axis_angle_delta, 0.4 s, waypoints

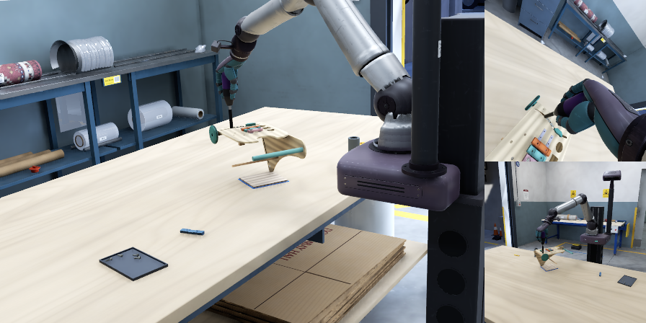R 710 -172 276, 0 -2 -100, 96 -29 1, 26, tips 15 25 124, 21 66 125, 3 66 125, -12 61 122, -28 62 109. Base. Camera -511 1321 622, 60 -75 -28, -79 -60 -6

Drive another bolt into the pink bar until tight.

position: 0.0 0.0 1.0; rotation: -0.99 -0.14 -0.10 0.2; gripper: 1.1; thumb: 0.4 3.4 -1.3; index: -0.1 -2.1 -0.7; middle: 0.1 -1.1 -0.4; ring: 0.0 0.0 0.0; little: 0.0 0.0 0.0
base: 0.0 0.0 0.0
